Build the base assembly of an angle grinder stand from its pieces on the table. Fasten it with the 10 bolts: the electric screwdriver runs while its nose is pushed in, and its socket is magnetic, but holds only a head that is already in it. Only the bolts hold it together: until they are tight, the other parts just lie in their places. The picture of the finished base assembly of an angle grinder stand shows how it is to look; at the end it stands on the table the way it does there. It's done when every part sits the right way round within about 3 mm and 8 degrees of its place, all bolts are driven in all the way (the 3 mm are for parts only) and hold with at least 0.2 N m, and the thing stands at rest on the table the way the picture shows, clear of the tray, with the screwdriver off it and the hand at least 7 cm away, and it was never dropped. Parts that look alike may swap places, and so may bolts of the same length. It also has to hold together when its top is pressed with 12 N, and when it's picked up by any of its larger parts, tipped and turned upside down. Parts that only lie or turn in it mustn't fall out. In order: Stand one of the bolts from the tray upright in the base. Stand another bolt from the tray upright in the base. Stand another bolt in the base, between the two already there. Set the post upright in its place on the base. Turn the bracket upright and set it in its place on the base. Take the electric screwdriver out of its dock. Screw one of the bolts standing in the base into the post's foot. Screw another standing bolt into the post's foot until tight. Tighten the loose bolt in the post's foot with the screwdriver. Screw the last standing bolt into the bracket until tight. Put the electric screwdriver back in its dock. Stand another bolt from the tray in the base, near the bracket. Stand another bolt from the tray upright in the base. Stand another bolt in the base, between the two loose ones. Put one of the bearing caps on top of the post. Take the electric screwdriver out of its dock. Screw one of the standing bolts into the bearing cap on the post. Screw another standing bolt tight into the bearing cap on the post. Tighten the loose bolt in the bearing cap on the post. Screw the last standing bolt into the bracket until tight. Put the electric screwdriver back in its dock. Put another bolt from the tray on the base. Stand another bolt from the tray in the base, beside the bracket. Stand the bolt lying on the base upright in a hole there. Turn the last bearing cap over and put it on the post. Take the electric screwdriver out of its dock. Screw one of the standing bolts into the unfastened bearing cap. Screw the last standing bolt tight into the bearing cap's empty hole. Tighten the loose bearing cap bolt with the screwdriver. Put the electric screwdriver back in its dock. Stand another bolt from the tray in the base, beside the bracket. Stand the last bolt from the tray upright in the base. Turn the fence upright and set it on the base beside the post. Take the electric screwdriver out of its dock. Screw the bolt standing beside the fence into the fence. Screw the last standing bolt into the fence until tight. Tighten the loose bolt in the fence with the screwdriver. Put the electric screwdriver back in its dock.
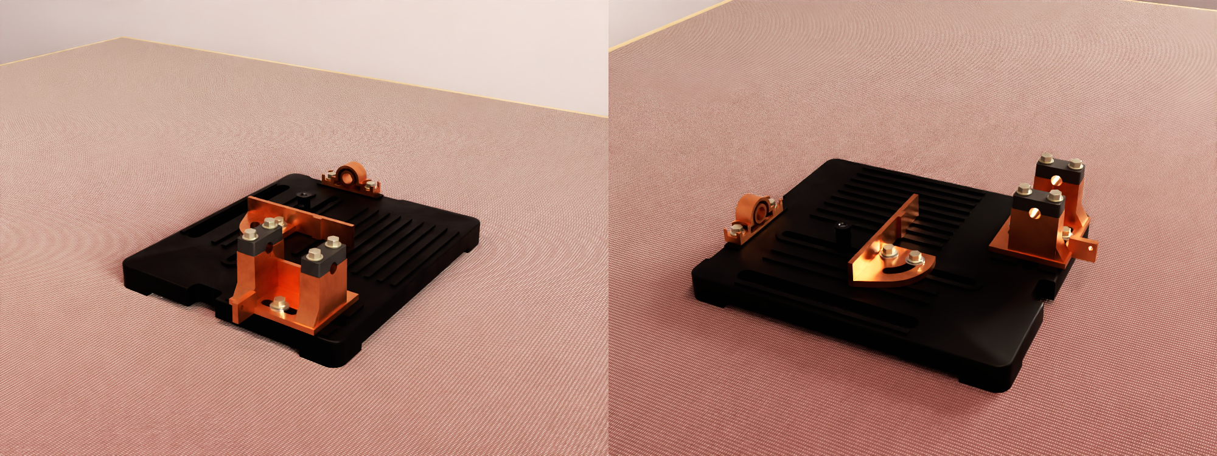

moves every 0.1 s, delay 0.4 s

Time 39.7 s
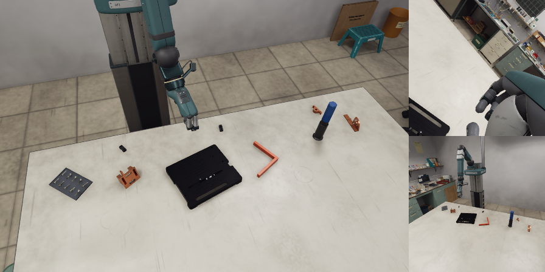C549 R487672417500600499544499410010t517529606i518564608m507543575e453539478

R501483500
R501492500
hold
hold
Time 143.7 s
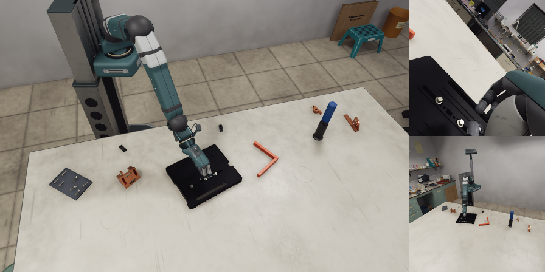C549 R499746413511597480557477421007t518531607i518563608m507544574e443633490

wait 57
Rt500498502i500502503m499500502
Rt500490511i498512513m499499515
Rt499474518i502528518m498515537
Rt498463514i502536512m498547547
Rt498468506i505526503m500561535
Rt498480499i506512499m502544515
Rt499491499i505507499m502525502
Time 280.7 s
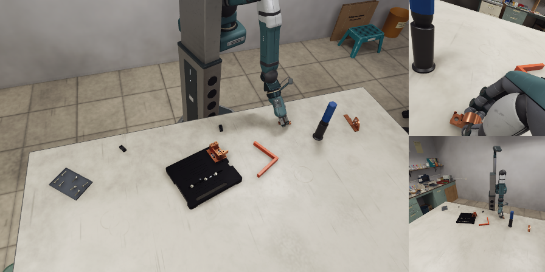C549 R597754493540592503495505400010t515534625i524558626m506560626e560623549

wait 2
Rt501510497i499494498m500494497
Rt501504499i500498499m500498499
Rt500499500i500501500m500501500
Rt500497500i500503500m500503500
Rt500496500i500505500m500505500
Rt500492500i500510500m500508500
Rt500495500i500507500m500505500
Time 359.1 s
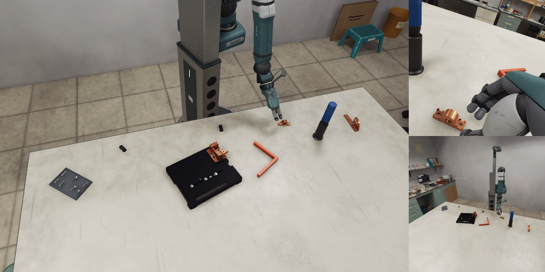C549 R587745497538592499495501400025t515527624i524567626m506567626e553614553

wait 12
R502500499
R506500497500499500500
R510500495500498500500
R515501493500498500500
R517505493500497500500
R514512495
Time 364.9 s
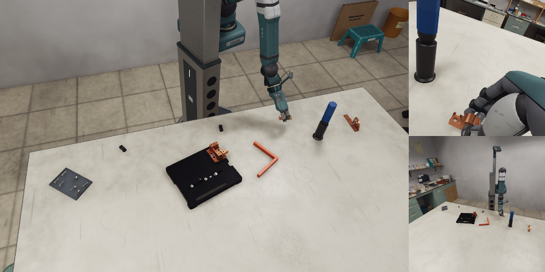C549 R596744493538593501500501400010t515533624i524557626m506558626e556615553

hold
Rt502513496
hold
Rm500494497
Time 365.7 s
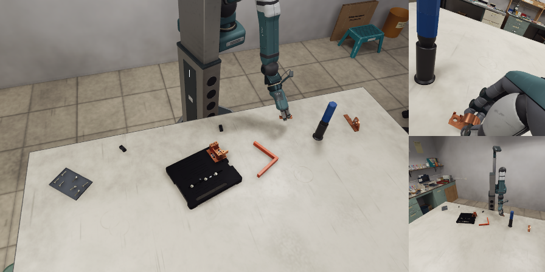C549 R596743493538593501500501400010t515533625i524557626m506558626e556615554

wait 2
R500504500
R499508499499501499500
R500515499
R501519499499501499500
R501521500
R501518500
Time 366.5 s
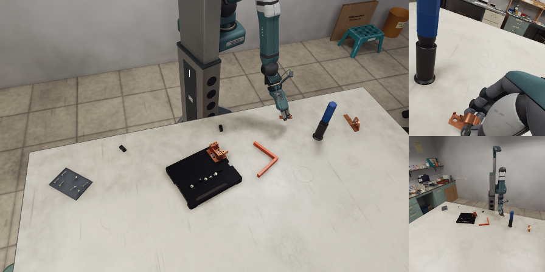C549 R596744493538593501500501400010t515533625i524557626m506558625e557616553

R500512500
R500507500
hold
hold
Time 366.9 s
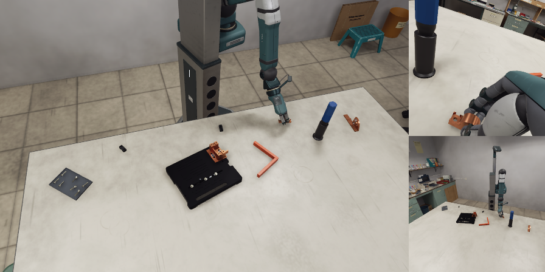C549 R596752493539592500500500400010t515533625i524557626m506558625e559623549

hold
hold
hold
hold
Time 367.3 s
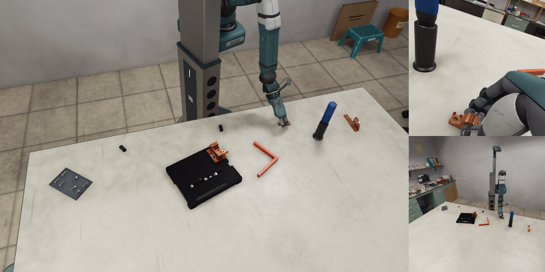C549 R596754493539592500500500400010t515533625i524557626m506558625e559624548

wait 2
Rt501510497i499494498m500496498
Rt500503499i500498499m500499499
Rt500499500i500501500m500501500
Rt500497500i500503500m500503500
Rt500495500i500505500m500505500
Rt500492500i499511500m500509500
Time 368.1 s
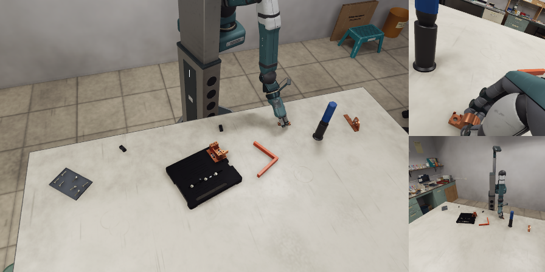C549 R596754493539592500499500400011t515532625i525557626m507558625e559624548

Rt500496500i499509500
Rt500499500i499505500m500505500
hold
hold
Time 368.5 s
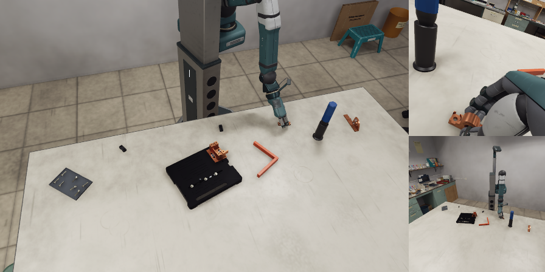C549 R596754493539592500499500400021t515527625i524563626m507563625e559624548

Rm500499500
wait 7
R500499500
R499497500
R497492500500501500500
R493487500
R488482500500502500500
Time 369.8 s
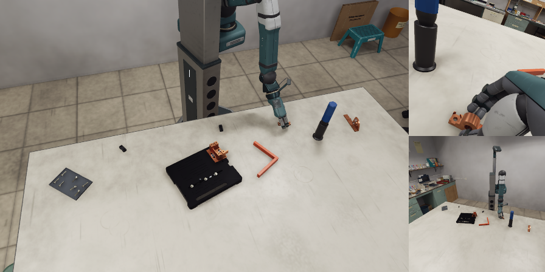C549 R596754493539592500499500400026t515526625i523568626m507567625e559624548

R482479500500504500500
R479479501500504499500
R482483501500504500500
R488489500
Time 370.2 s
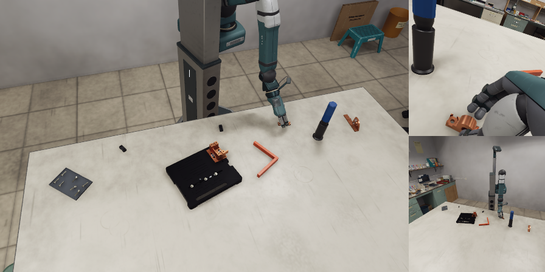C549 R594750493539592499498500400026t515526625i523568626m507567625e557620550

R494496499
R498499499
hold
hold
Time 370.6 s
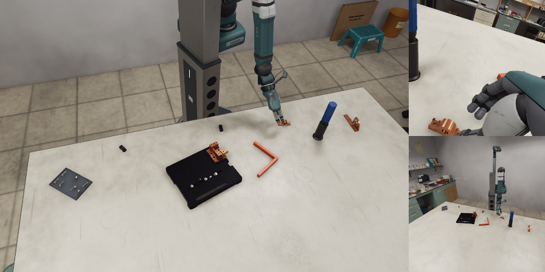C549 R587743493539592497493500400026t515526625i523568626m507567625e552614553

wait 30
B495500500
B491500500
B491500500
hold
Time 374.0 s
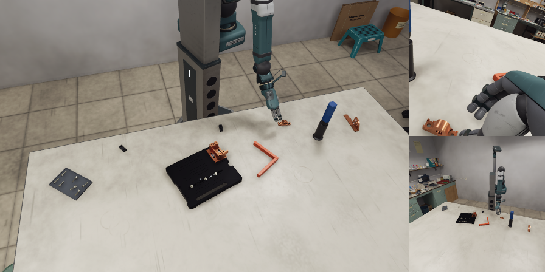C549 R586742493539592497493500400026t515526625i523568626m507567625e552613553

hold
hold
hold
hold
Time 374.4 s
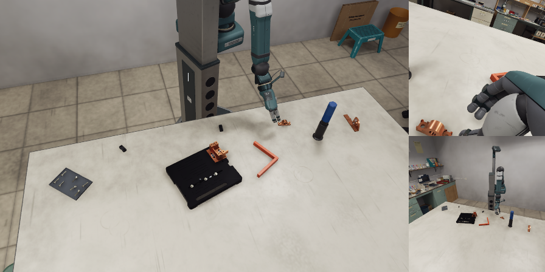C549 R583742491539592497493500400026t515526625i523568626m507567625e549613552

hold
hold
hold
hold
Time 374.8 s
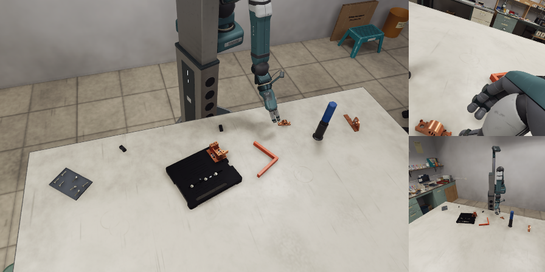C549 R584742491539592497493500400026t515526625i523568626m507567625e549613552

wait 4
R501500501
R503502504500499500500
R505504507501498501500
R507505509501497501500
R508505510501497501500
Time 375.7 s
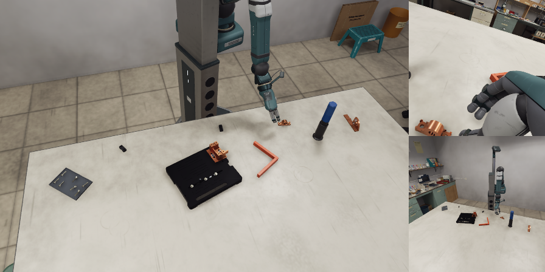C549 R584742491539592497493500400026t515526625i523568626m507567625e549613552

R507505510
R505504508501498500500
R503502505
hold
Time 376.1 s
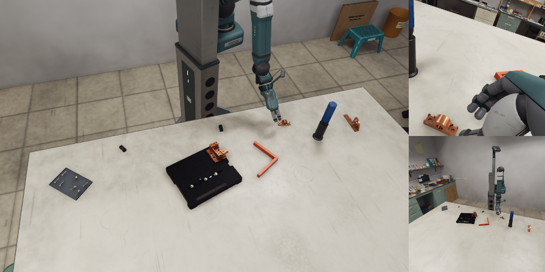C549 R586744495538592499496501400026t515526625i523568626m507567625e551614552

hold
hold
hold
hold
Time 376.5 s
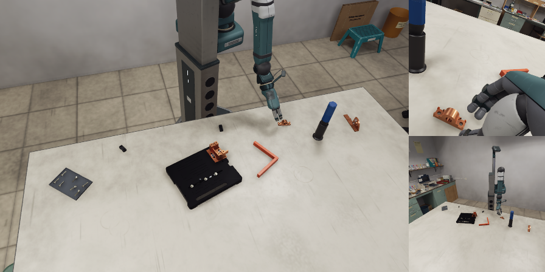C549 R588745497538593501498502400026t515526625i523568626m507567625e552614552

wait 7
R503500499
R507499497500499500500
R512499494500498500500
R517500492499497500500
R517505493
R512513496500498500500
R507517498
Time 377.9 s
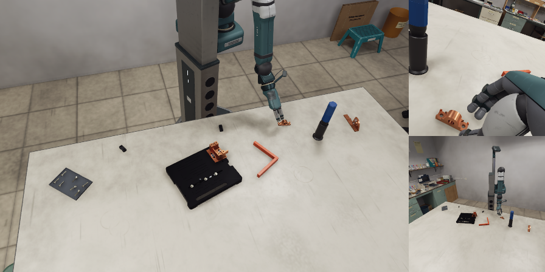C549 R590745496538593501499502400026t515526625i523568626m507567625e553615552

R504518499
R503515500
R502510500
R501506500
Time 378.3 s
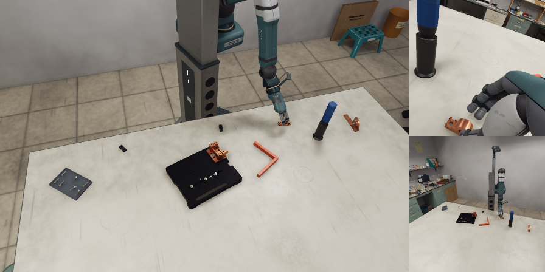C549 R596749493538593502502501400026t515526625i523568626m507567625e557619550

hold
hold
hold
hold
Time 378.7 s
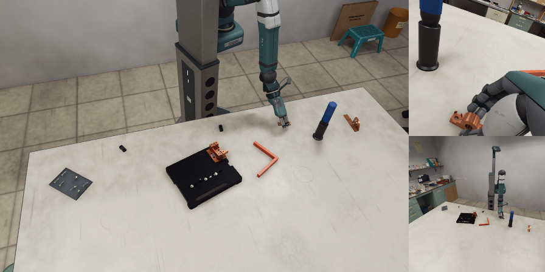C549 R597754493538592502502501400026t515526625i523568626m507567625e558623548

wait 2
Rt500506500i500493500m500495500
hold
Rt500506500i500492499m500495500
Rt500505500i500492499m500495500
Rt500505500m500495500
Rt500501500i500499500m500495500
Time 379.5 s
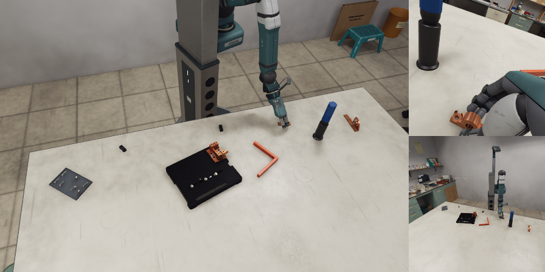C549 R597754493538592502502501400018t515530625i524563626m507564625e558624547

Rt500505498i500498499m500499499
Rt501510497i499496498m499497498
Rt501514495i499494497m499496497
Ri499494498m499495497
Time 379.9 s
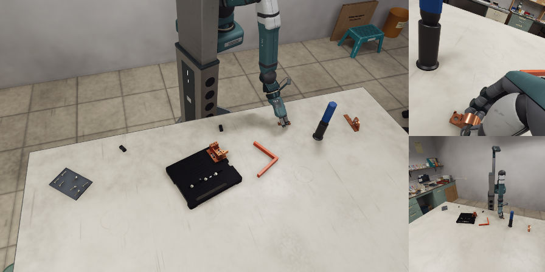C549 R597754493538592502502501400012t515532625i524558626m507560626e558623547

Rm500494498
Ri499493498
hold
Ri498493498m499494497
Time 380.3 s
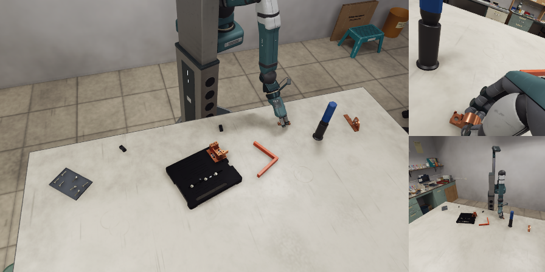C549 R597754493538592502502501400010t515534624i524558625m506560625e558624547

Rt502512497
hold
hold
Rm500495498
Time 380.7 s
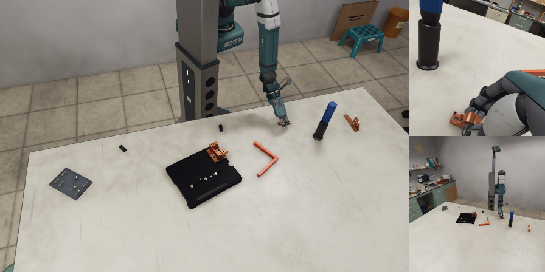C549 R597754493538592502502501400010t515534624i524558626m506560625e558624547

R500497500
R500493500
R500485500t501512496
R500477500
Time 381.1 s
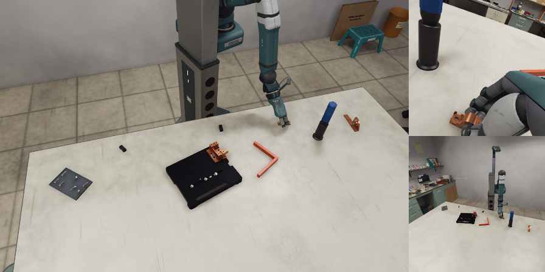C549 R597754493538592502502501400010t515534624i524558626m506559625e558624547

R500475500
R500480499
R501488499
R501495500500500500500
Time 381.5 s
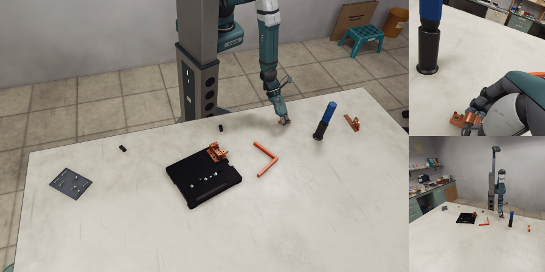C549 R597747493538592502502501400010t515534624i524558626m506559625e557619550

hold
hold
R500500500
hold
